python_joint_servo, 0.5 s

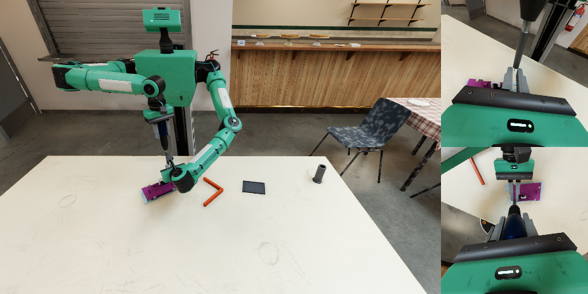R joints 101 11 -93 93 -81 87 41, 546 59 1060, 3 2 -100, 65 -76 0, 37. L joints 61 18 -72 55 129 -110 72, 558 66 888, -81 -48 -33, -51 86 0, 9. Torso joints 648. Base. Camera 1297 309 1510, -83 0 -56, -1 100 1
right.servo_j([1.757, 0.198, -1.632, 1.629, -1.419, 1.511, 0.720])
right.gripper.move(0.037)
left.servo_j([1.071, 0.318, -1.260, 0.956, 2.243, -1.912, 1.253])
left.gripper.move(0.009)
torso.move(0.648)
base.move(0.000, 0.000, 0.000)

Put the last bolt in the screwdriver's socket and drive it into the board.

right.servo_j([1.758, 0.199, -1.631, 1.629, -1.418, 1.512, 0.720])
right.gripper.move(0.000)
left.servo_j([1.106, 0.284, -1.256, 0.843, 2.222, -1.951, 1.218])
left.gripper.move(0.010)
